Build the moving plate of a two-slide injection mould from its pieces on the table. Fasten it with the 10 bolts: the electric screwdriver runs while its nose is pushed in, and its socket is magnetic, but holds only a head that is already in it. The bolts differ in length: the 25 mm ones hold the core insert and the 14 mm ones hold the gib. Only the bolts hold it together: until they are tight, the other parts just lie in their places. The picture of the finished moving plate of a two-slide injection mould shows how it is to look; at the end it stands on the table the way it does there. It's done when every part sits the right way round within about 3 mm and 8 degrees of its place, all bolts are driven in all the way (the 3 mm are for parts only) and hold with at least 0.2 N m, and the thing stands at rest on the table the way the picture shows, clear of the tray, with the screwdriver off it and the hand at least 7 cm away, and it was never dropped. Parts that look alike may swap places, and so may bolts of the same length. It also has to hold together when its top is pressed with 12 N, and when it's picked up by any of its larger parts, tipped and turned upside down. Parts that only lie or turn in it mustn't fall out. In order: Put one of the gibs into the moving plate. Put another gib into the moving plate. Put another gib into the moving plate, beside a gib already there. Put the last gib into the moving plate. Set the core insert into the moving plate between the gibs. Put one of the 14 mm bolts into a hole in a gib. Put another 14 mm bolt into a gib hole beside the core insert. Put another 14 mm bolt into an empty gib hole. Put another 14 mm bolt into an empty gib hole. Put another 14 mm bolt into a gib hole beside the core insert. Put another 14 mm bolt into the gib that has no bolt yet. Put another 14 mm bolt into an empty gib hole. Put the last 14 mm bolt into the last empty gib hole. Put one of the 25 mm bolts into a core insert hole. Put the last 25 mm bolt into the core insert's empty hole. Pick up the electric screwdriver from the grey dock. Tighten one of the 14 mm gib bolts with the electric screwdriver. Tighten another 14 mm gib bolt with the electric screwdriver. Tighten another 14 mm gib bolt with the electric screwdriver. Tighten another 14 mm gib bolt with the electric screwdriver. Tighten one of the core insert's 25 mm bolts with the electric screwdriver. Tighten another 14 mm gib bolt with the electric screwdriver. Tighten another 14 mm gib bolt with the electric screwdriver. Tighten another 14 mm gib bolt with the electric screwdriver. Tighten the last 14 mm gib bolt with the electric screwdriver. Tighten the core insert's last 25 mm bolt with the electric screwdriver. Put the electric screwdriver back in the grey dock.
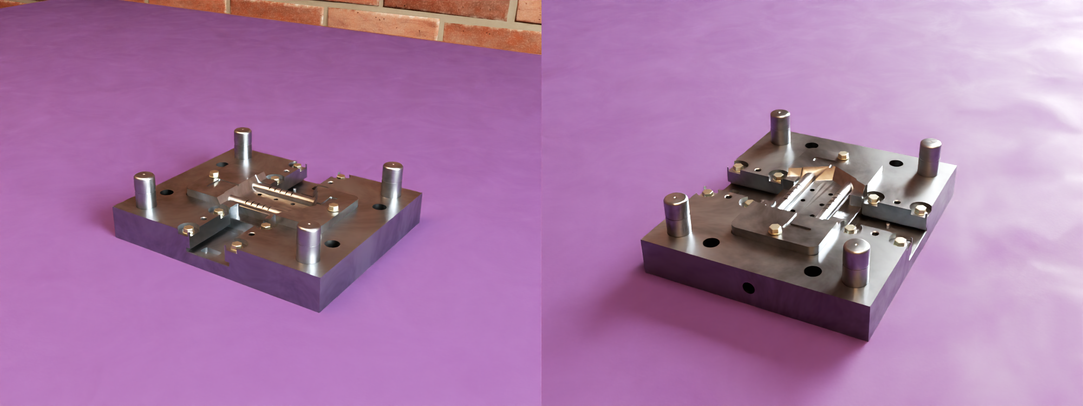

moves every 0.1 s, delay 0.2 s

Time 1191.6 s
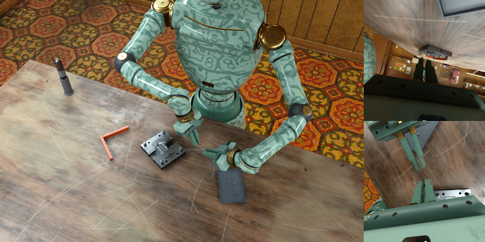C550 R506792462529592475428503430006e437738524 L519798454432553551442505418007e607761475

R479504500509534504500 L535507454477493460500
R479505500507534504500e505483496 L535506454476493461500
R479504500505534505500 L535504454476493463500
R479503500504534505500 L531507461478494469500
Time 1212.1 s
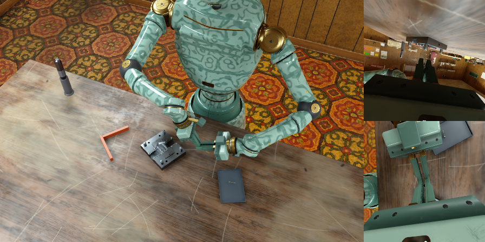C550 R509793462541591491477500403006e441748524 L509799464406529520479500402007e621772490

R493496500500503500500 L520497492498500491500
R483498499500507500500 L522501486496500481500
R472501498500511500500 L522504480494501472500
R463503497500515500500 L523508475493501464500
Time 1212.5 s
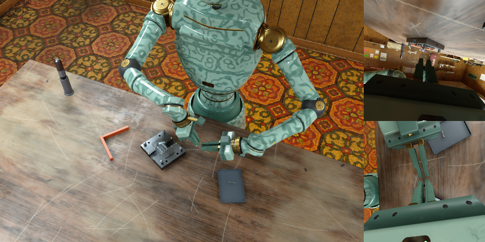C550 R507792462541591489474500403006e439747525 L516798461410538519479500402007e626764487

R458505497501517500500 L525509472491500459500
R457506497501518500500 L527508470490499457500
R463507498500515500500 L526506471491499460500
R476506499499510500500 L519503478493500469500e470469478
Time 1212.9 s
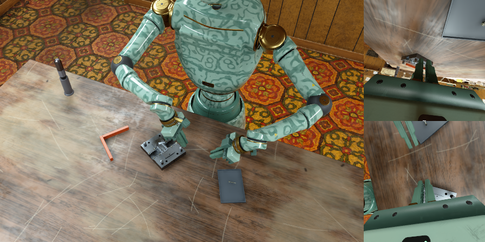C550 R493793461538591482456501410006e431748530 L525801452435575515479501402007e623753479

R489506499500505500500 L512501486495501478500e474455480
R494506500500503500500 L511500490496500482500e474445483
R495506500500502500500 L512500489496500482500e470445487
R495506500500502500500 L514500487495500480500e461448490
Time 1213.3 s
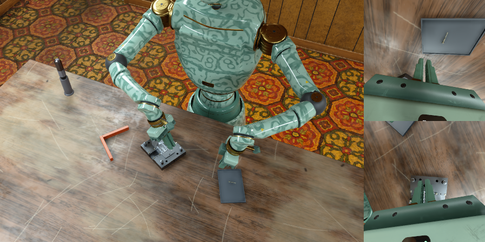C550 R482797460535591477442501418006e426749535 L535802442478597506480501402007e609732467

R497506500 L519502482494500473500e443447494
R499506501 L523503478493500469500e430456499
R500503501 L519506480493500473500e438478503
R501501501 L512511488495500482500
